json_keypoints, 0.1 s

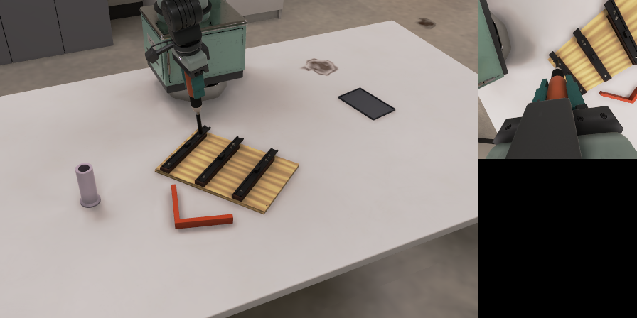R 289 -109 178, -12 15 -98, 99 13 -10, 35. Camera 1382 -508 884, -70 34 -63, 42 91 2
{"arm": {"points": [302.8, -126.7, 295.6, 261.8, -112.5, 180.4, 315.9, -105.4, 175.1]}}

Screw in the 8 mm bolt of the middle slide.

{"arm": {"points": [319.9, -151.9, 288.3, 289.0, -125.7, 174.9, 308.6, -122.9, 172.0]}}
